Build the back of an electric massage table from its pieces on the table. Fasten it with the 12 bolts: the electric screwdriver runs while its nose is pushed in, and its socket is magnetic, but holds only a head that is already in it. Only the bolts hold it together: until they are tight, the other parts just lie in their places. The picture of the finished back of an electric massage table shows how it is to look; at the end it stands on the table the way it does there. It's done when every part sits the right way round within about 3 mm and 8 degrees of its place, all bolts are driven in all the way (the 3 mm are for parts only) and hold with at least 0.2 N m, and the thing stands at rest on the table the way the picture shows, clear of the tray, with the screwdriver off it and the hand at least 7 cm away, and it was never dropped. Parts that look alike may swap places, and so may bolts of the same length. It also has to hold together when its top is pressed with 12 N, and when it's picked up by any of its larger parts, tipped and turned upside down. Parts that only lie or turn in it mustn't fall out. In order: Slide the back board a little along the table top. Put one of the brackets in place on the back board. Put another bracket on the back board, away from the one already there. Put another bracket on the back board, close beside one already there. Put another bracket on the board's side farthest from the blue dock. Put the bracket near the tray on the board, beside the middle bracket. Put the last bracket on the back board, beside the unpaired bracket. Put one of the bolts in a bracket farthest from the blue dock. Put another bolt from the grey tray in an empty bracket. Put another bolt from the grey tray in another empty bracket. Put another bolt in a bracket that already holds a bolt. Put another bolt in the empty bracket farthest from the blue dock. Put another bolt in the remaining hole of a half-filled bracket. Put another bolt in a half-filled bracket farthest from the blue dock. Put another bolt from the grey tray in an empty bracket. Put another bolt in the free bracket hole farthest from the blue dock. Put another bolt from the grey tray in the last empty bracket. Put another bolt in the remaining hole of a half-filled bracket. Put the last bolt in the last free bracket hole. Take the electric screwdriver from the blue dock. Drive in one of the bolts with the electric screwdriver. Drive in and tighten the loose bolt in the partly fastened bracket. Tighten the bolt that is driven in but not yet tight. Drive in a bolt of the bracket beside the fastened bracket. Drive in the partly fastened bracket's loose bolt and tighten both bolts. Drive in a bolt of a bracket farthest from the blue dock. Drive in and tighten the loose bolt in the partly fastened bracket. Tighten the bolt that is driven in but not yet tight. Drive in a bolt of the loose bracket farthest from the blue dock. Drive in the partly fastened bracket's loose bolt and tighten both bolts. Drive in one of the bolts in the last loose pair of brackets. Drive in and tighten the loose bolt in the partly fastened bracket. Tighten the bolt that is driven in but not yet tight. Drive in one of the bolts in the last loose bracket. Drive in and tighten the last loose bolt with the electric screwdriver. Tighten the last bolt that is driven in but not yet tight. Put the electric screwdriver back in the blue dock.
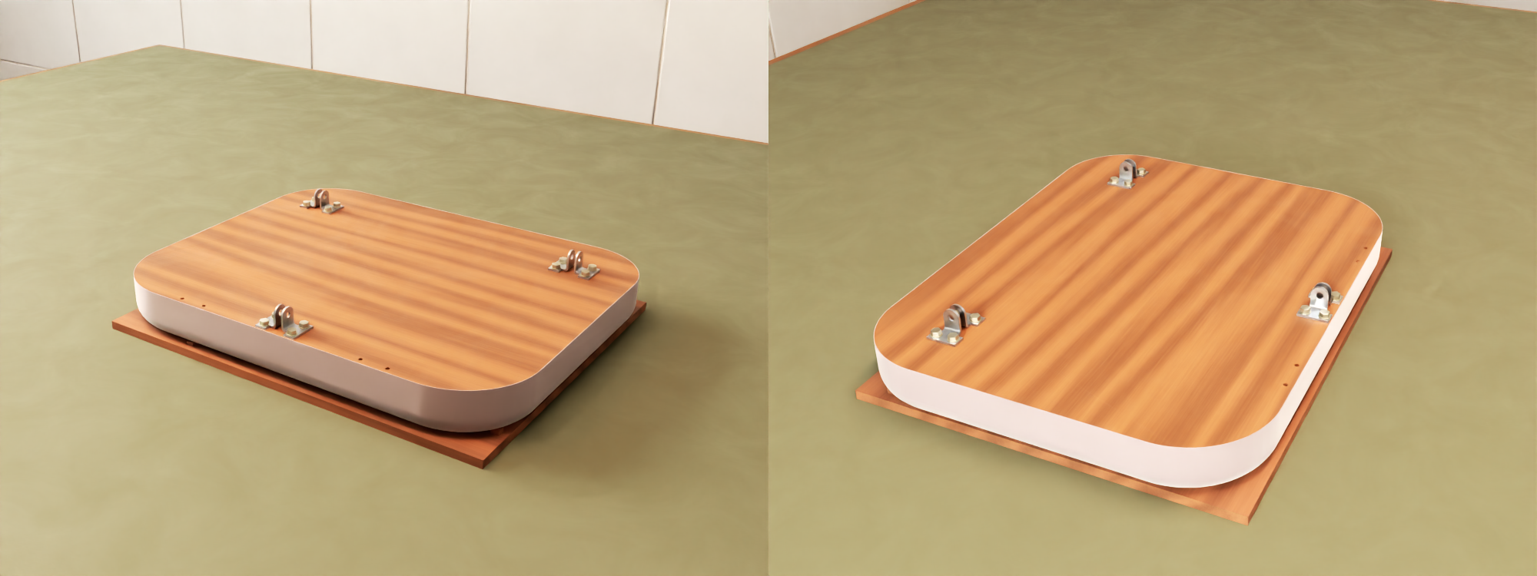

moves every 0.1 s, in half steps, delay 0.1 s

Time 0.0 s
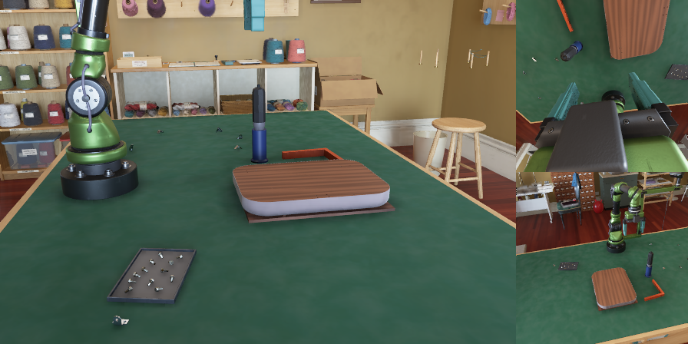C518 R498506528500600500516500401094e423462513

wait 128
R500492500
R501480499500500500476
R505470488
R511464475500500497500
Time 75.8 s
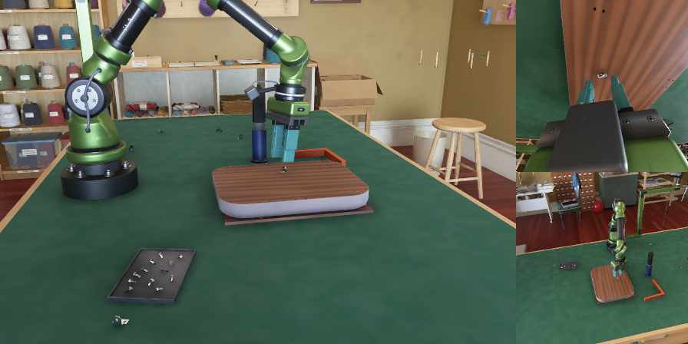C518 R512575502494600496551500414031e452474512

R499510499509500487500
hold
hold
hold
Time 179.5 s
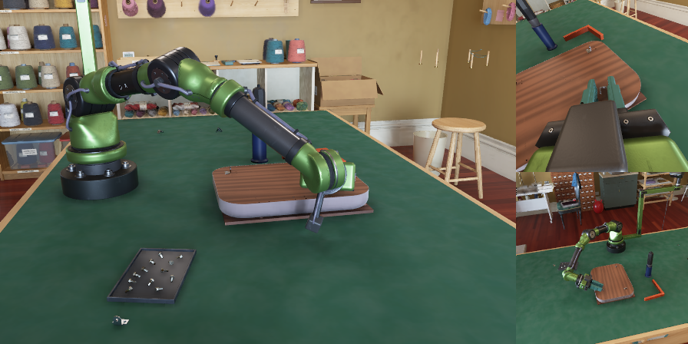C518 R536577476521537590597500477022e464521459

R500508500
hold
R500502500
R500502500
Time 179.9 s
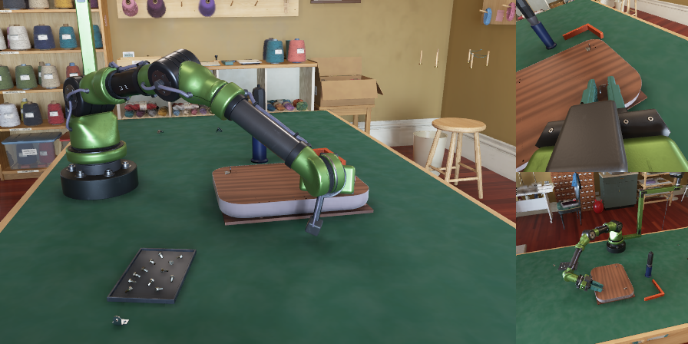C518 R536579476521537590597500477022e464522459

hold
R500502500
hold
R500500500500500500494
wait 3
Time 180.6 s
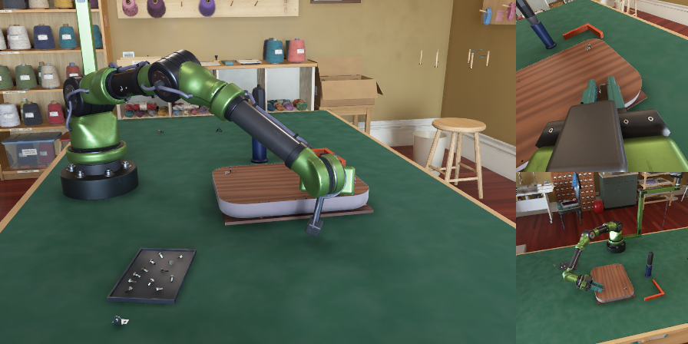C518 R536579476521537590597500477022e464522459

hold
R500500500500500500494
hold
R500500500500500500496
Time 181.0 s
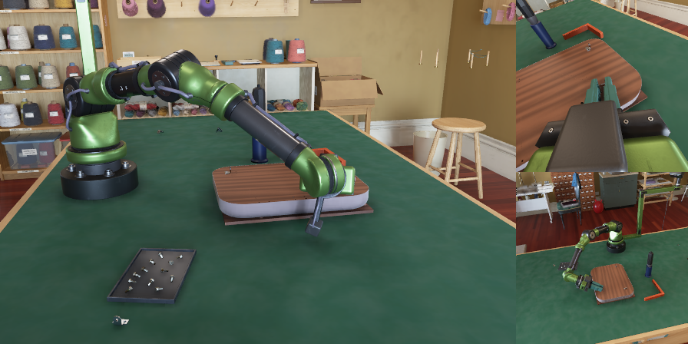C518 R536579476521537590597500477012e464522459

hold
R500500500500500500496
hold
hold
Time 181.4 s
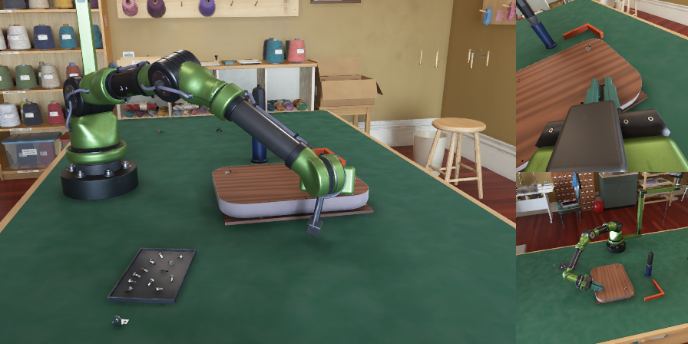C518 R536579476521537590597500477012e464522459

hold
hold
hold
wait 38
R500494500
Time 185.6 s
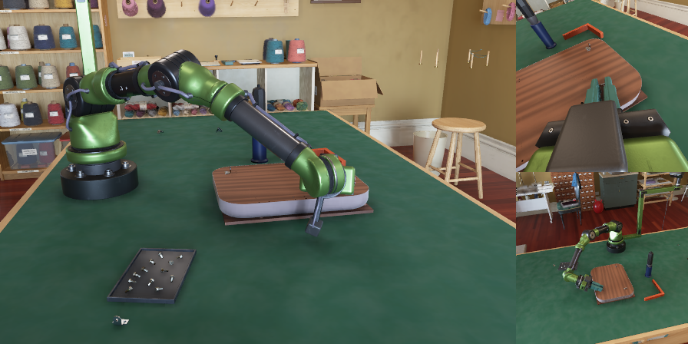C518 R536579476521537590597500477012e464522459

R500484500
R499472501493500502500
R495464506483500504500
R487464518466500507500
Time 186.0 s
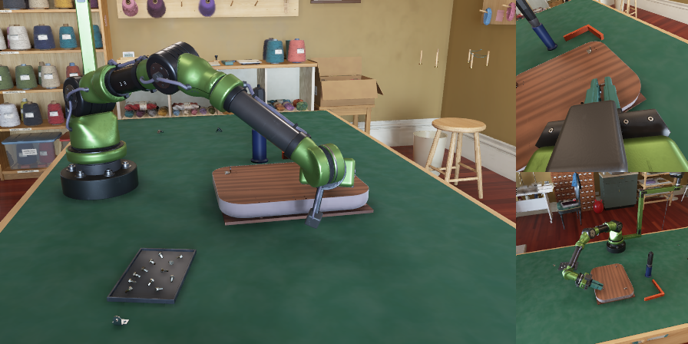C518 R536574476521543588597500477012e463515460

R476468530448500513500
R465476541436500518500
R457484550430498518500
R455494553430498518500
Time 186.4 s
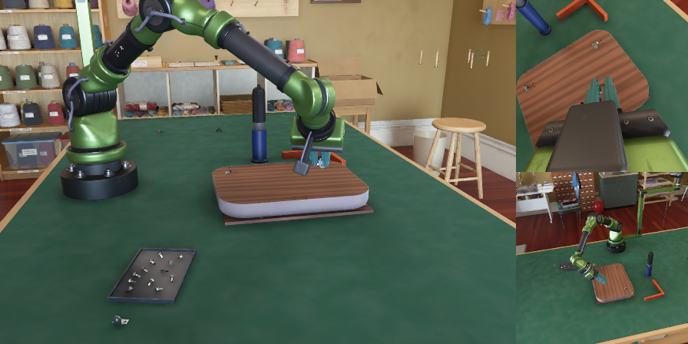C518 R529568485514578561597500477012e458488478

R453498555431500516500
R457502553431500516500
R461506549431498516500
R465514544434500516500
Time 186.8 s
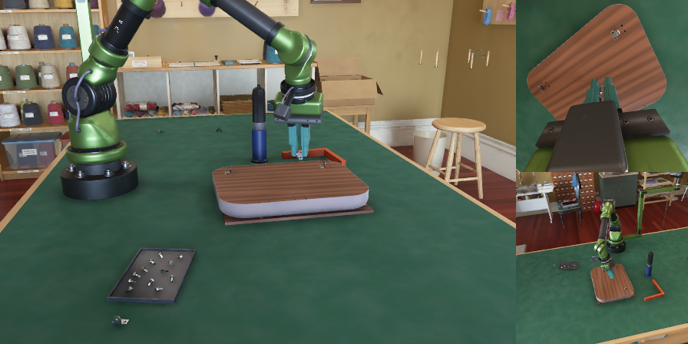C518 R520569496503599515597500477012e451474502

R470522540441500514500e501498592
R478528531452500511500
R486530522462500509500
R491528513475500507500
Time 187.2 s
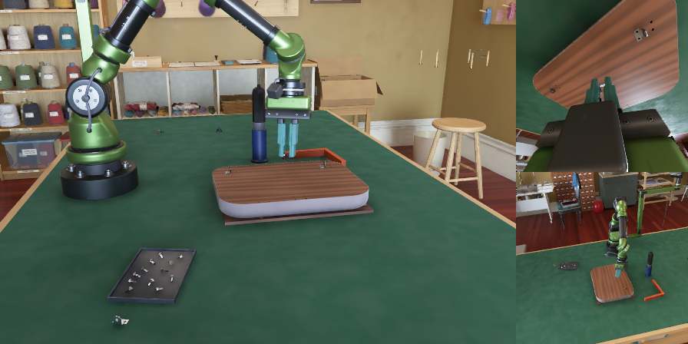C518 R515574503495598479597500477012e453475518

R495524509485500505500
R496520504493500502500
R497516503
R497514500
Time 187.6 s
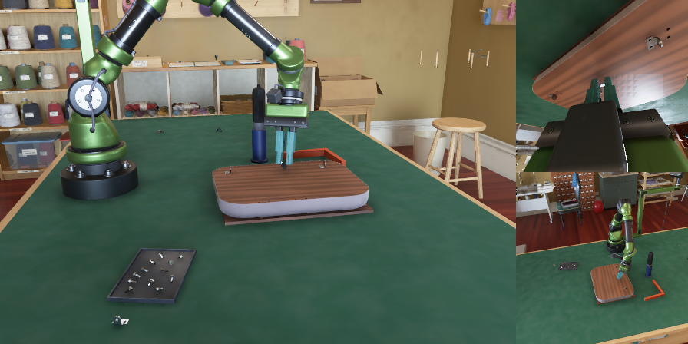C518 R514579504493596472597500477012e455478521

R500512500
R500508500
hold
hold
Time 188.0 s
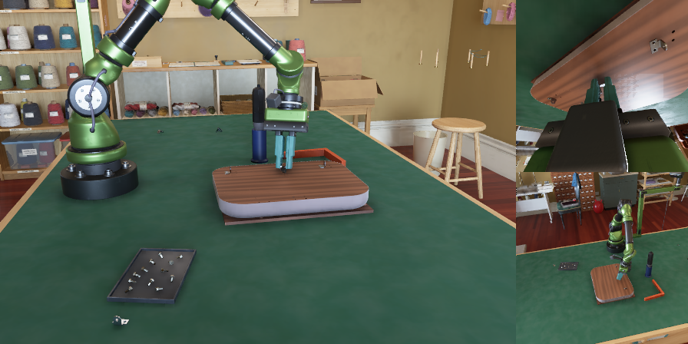C518 R514580504493596472597500477012e456478521

hold
hold
hold
R500500500500500500518
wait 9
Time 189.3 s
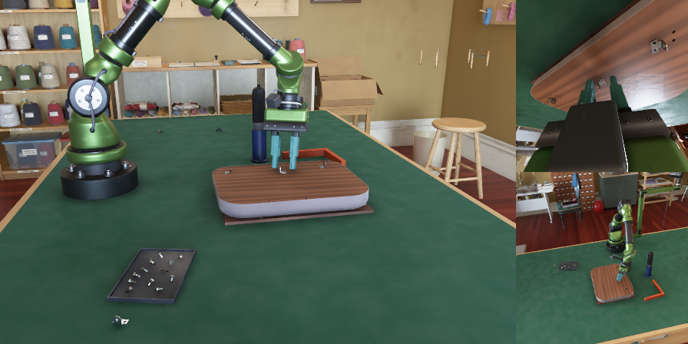C518 R514580504493596472597500477030e456478521

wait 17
R500496500
R500488500
R500480500500506500503
R500478500501518499500
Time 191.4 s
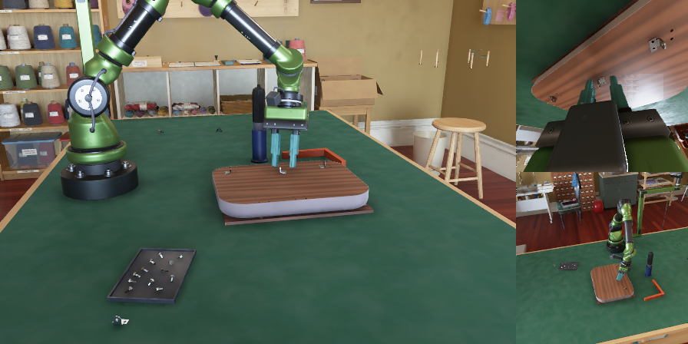C518 R514578504493596472597500476030e455478521

R501480499506532497500
R501488499510550495495
R501494499511562494500
R499496499511568494500
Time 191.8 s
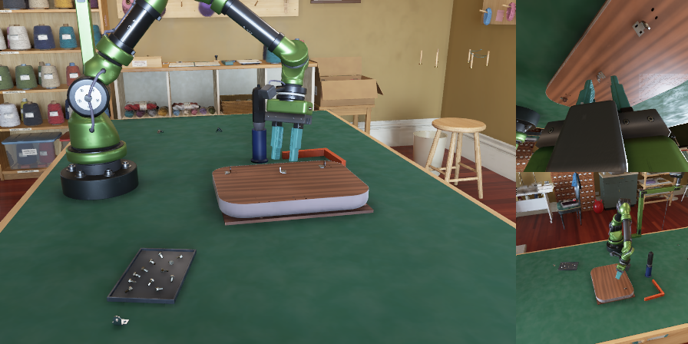C518 R514575504488597481583500445028e455478520

R499496499511572491500
R497498497509572490500
R498500496508570488500
R500502497505568488500
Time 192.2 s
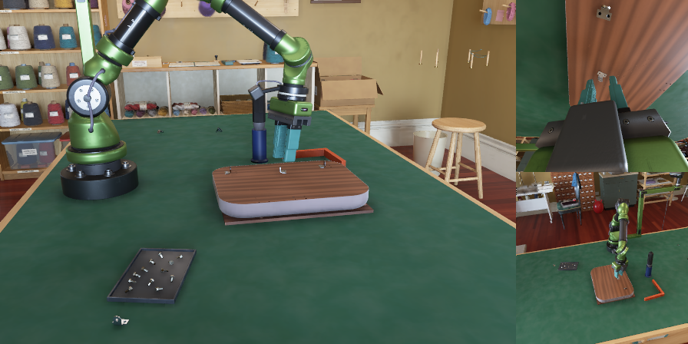C518 R514575503489599494544500410028e455477518

R499502499505566488500
R499502501502558489500
R500500500501552490500
R500502500500544492500
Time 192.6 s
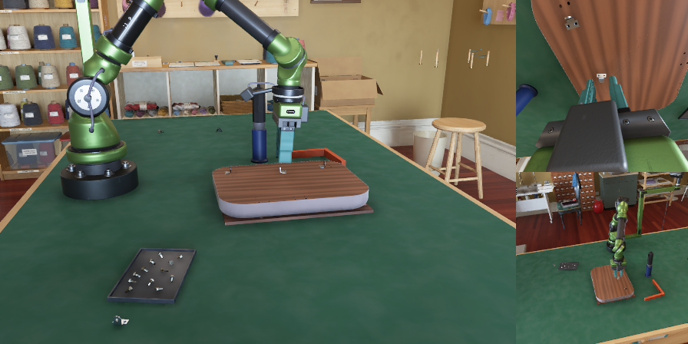C518 R513575503496600500501500400028e452475518

R499504499500536494500
R499506499500528494500
R497506500500520494500
R499504501500510497500
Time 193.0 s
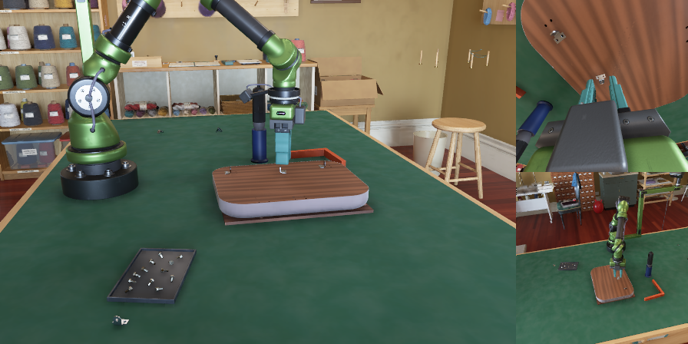C518 R513576503500600500479500402028e451474520

hold
hold
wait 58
R500502500500498500500
R501508501500494500500
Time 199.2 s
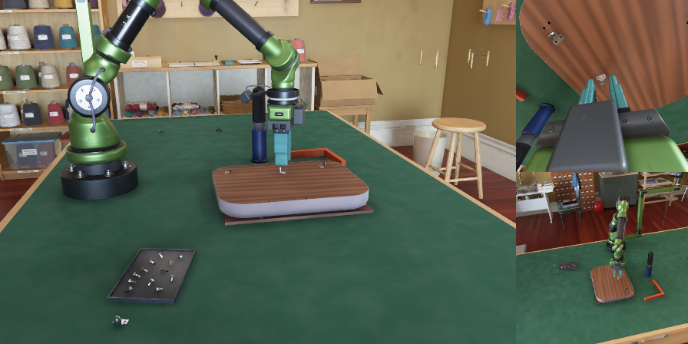C518 R513576503500600500478500402028e451475520

R503512503500492500500
R503512503500490500500e509508508
R503510503500490500500
R503510503500492500500
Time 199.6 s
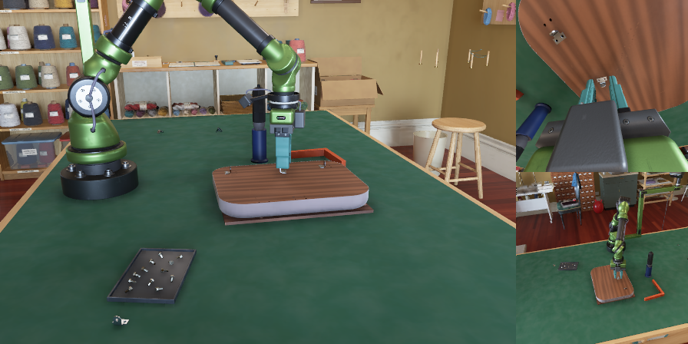C518 R514579504500600500485500401028e453476521

R501510501500494500500
R500512500
R500512500
R500508500
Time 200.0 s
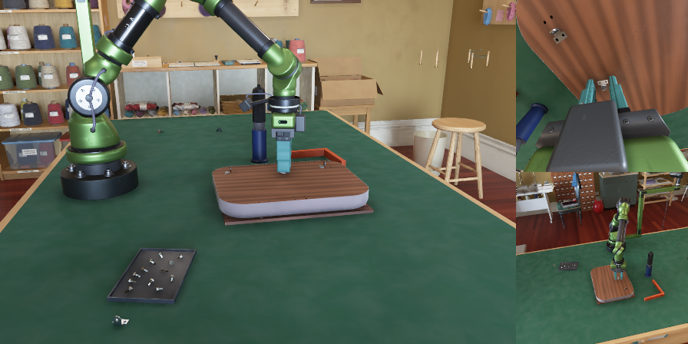C518 R514581504500600500488500401028e454477521

R499504499
R499504499
hold
R499502499
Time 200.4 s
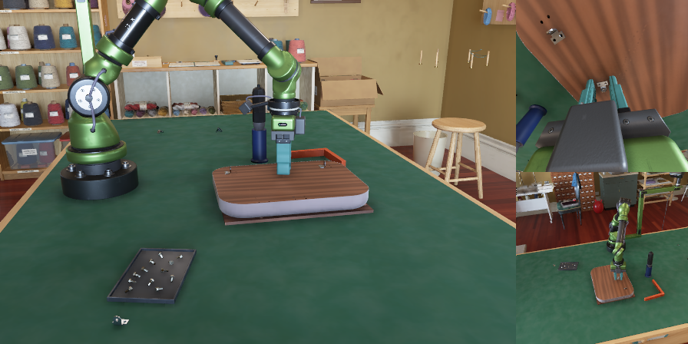C518 R514582504500600500487500401028e454477521

R499502499
R500502500
R500504500
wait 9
R500502500
R500502500500500500494
hold
hold
hold
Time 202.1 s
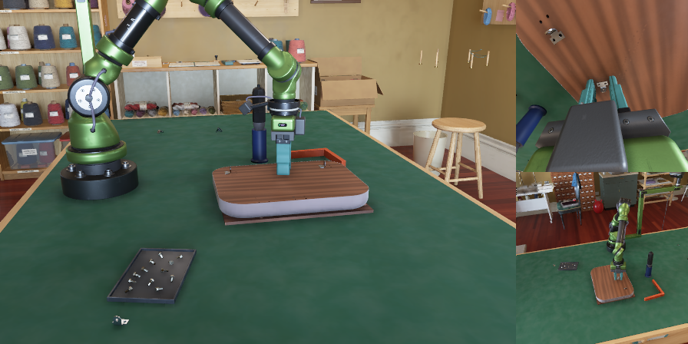C518 R514582504500600500487500401022e454477521

R500502500500500500494
hold
R499502501500500500494
hold
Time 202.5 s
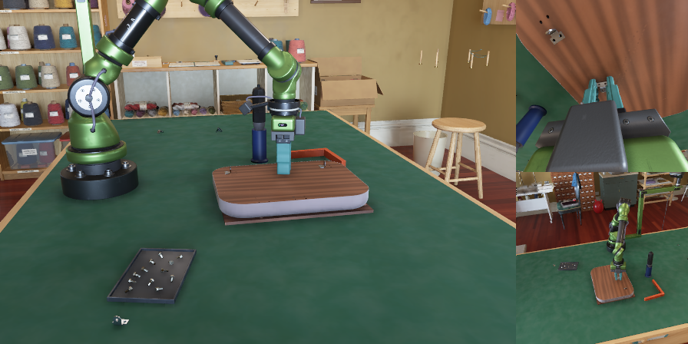C518 R514582504500600500487500401019e454477521

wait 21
R500500500500500500508
R500492500
R501480501
R506464503500498500500
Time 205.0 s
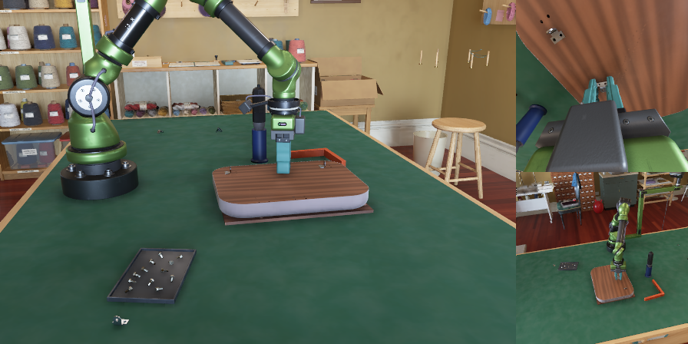C518 R514580504500600500487500401019e453476520

R516452506500494500500
R540446512500488500500
R563448519500482500500
R578462524500478500500
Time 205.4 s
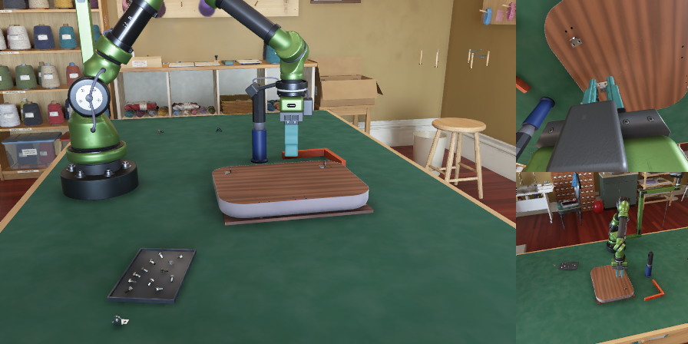C518 R522569506500600500496500400019e454477520

R584480527500478500500
R575496527500478500500
R561506522500482500500
R545518516501486499500
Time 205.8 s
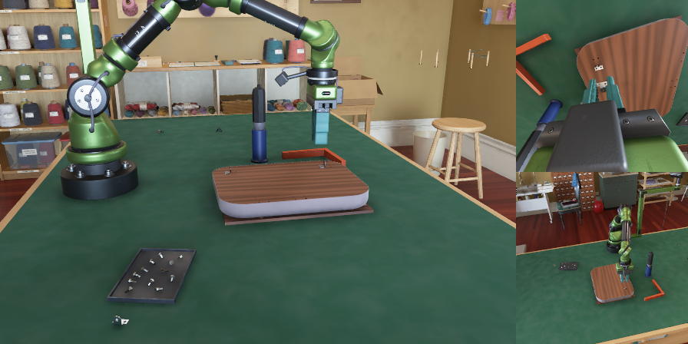C518 R537567512499600500511500401019e464486521

R530524508501488499500
R516524503
R507520501
R501512501
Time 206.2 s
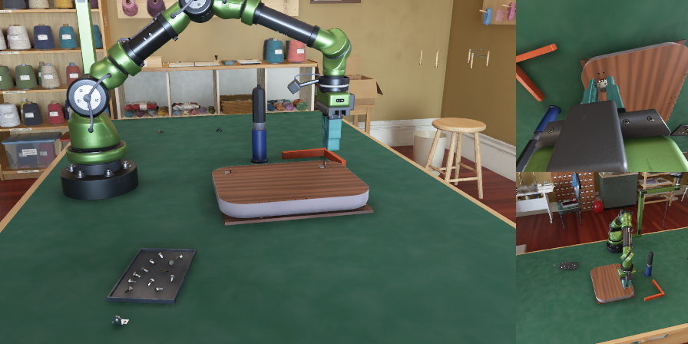C518 R542572513500600500516500401019e468491520

R500504500500498500500
hold
R500500500
hold
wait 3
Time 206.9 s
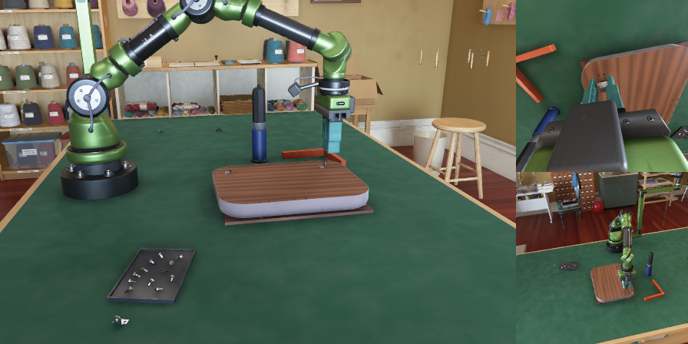C518 R542573513500600500517500401019e468491520

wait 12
R500504500
R499514501
R497524503
R499526501
R499524501
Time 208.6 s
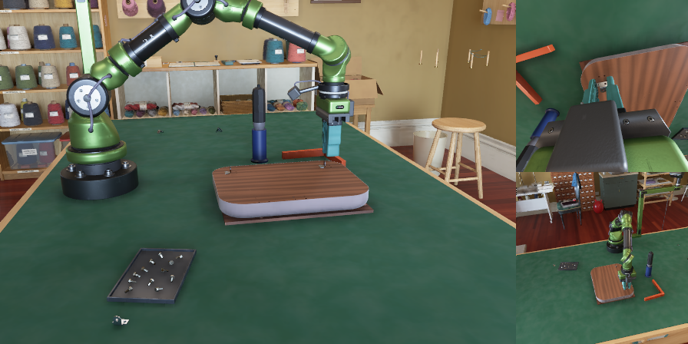C518 R541576513500600500517500401019e469492521

R501520501
R501516501
R501512501
R500510500
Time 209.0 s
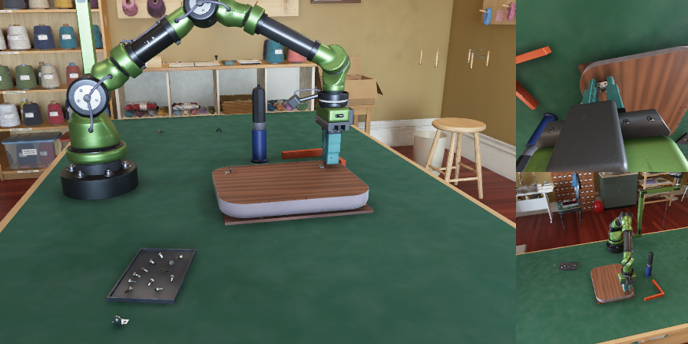C518 R541580514500600500517500401019e470494521

R499508499
hold
R500502500
hold
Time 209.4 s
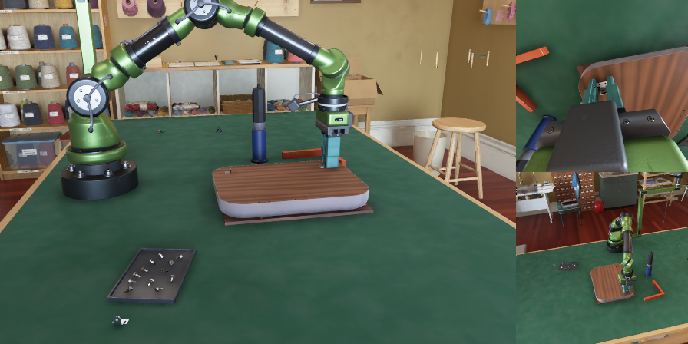C518 R541582513500600500517500401019e470494521

R500500500
hold
hold
hold
hold
hold
R501502499
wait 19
R499500499500500500514
R499500499500500500506
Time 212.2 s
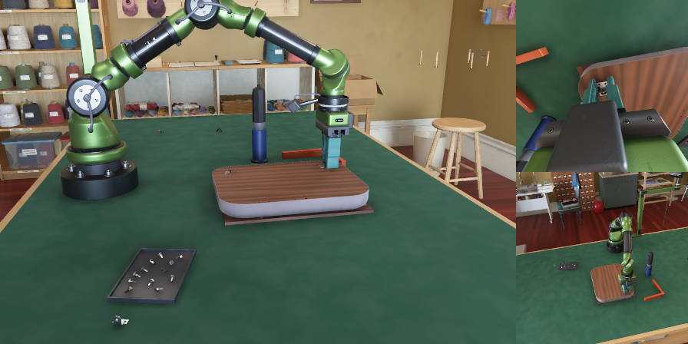C518 R541582513500600500517500401019e470494521

hold
hold
hold
hold
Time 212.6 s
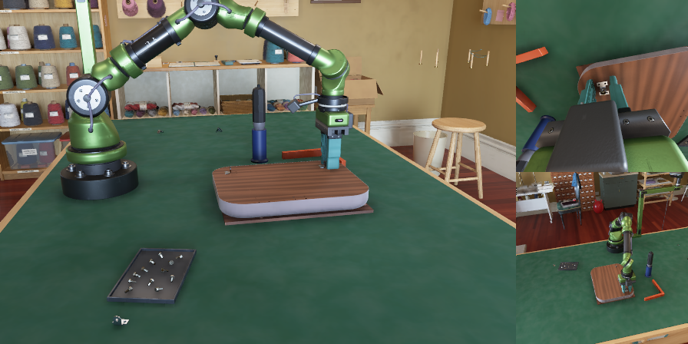C518 R541582513500600500517500401033e470494521

R500500500500500500497
hold
hold
hold
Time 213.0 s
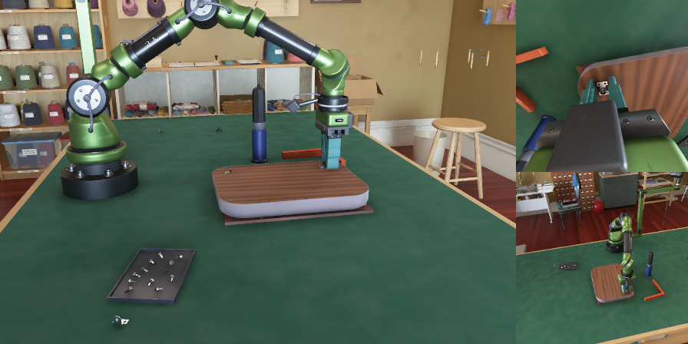C518 R541582513500600500517500401030e470494521

R500500500500500500497
hold
hold
hold
hold
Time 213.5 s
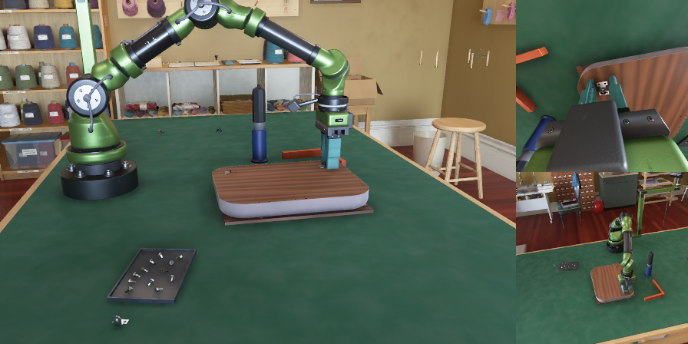C518 R541582513500600500517500401027e470494521

hold
hold
hold
R500500500500500500503
hold
hold
R500500500500500500497
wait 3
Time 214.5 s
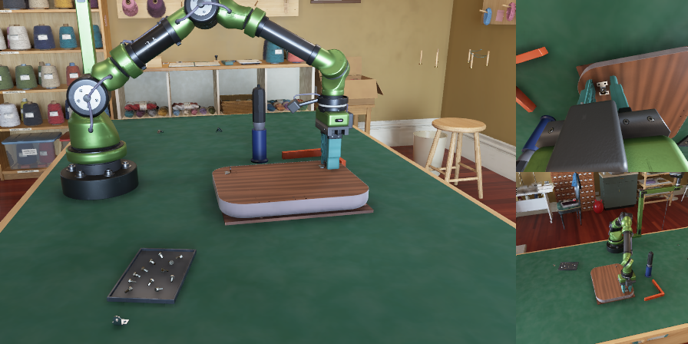C518 R541582513500600500517500401030e470494521

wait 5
R500500500500500500503
hold
hold
hold
R500500500500500500503
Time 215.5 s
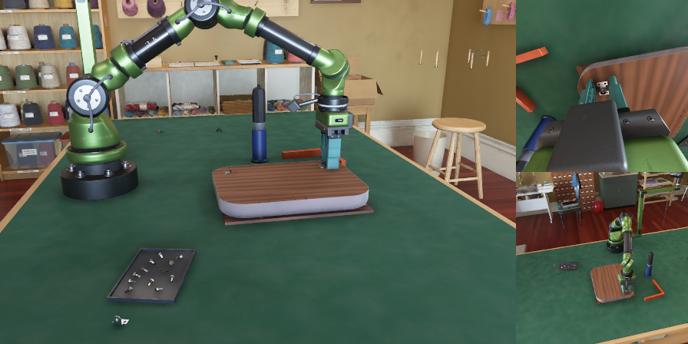C518 R541582513500600500517500401030e470494521

R500500500500500500497
hold
hold
hold
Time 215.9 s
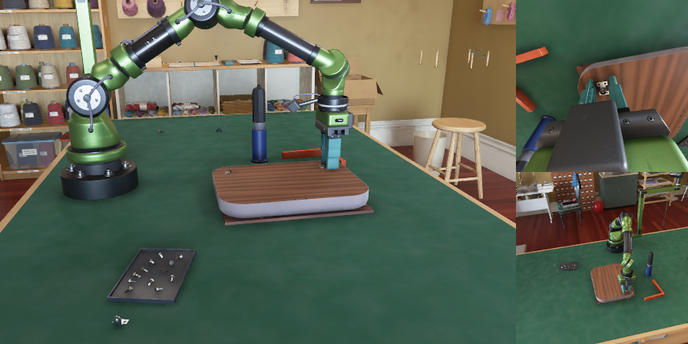C518 R541582513500600500517500401027e470494521

hold
hold
hold
R500500500500500500503
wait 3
R500500500500500500503
R500500500500500500497
hold
hold
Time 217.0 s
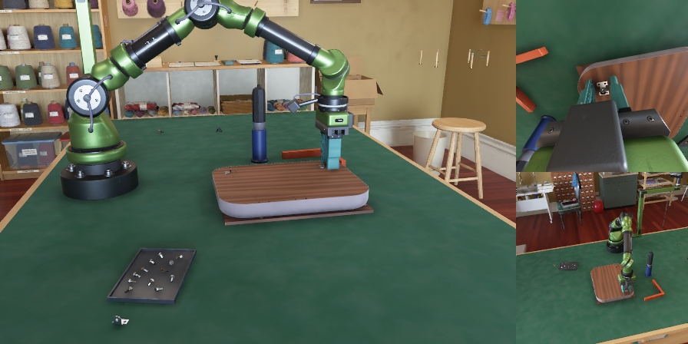C518 R541582513500600500517500401030e470494521

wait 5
R500500500500500500503
hold
hold
hold
